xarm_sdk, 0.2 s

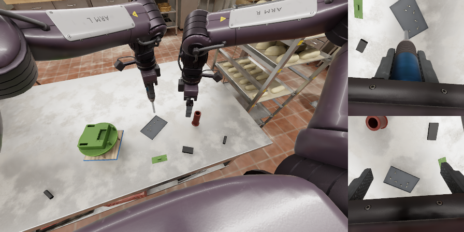R 462 -199 268, -1 0 -100, -93 37 1, 110. L 550 -61 297, 0 1 -100, 100 1 0, 34. Base. Head -18 53. Camera 127 -27 676, 57 -19 -80, -31 -95 0
right.set_servo_cartesian([461.5, -199.5, 267.9, 179.7, 0.0, -111.6])
right.set_gripper_position(850)
left.set_servo_cartesian([549.7, -61.5, 296.8, 179.9, -0.5, 90.4])
left.set_gripper_position(264)
base.move(0.0, 0.0, 0.0)
head.move(-18.1, 53.0)

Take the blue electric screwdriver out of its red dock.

right.set_servo_cartesian([469.6, -185.9, 252.0, 179.6, 0.0, -99.1])
right.set_gripper_position(726)
left.set_servo_cartesian([542.1, -33.6, 301.2, 180.0, -0.4, 90.4])
left.set_gripper_position(3)
